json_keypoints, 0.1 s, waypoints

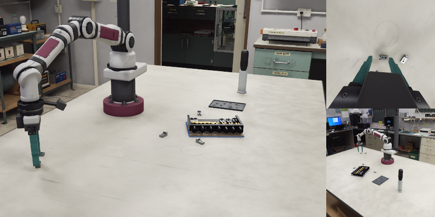R -14 -550 34, 0 0 -100, -56 83 0, 50. Camera 661 -1350 532, -32 89 -33, 94 34 1
{"arm": {"points": [-13.9, -550.5, 154.4, 5.7, -578.6, 34.3, -33.6, -521.2, 34.6]}}

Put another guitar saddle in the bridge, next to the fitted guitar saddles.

{"arm": {"points": [-12.6, -551.9, 146.4, 6.1, -580.7, 26.3, -32.6, -522.9, 26.5]}}
